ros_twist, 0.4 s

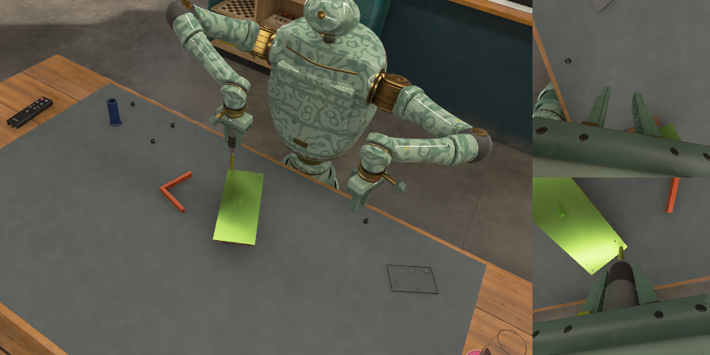R 385 -148 971, -1 0 -100, 0 -100 0, 33. L 434 313 1013, 1 1 -100, 95 -31 0, 32. Base. Camera 1310 432 1930, -63 -30 -71, -51 85 9

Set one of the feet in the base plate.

right_twist: {linear: {x: 0.000, y: -0.003, z: 0.040}, angular: {x: 0.00, y: 0.00, z: 0.00}}
right_gripper: {position: 0.023}
left_twist: {linear: {x: -0.077, y: -0.150, z: -0.116}, angular: {x: 0.01, y: 0.01, z: -0.74}}
left_gripper: {position: 0.032}
cmd_vel: {linear: {x: 0.000, y: 0.000}, angular: {z: 0.000}}
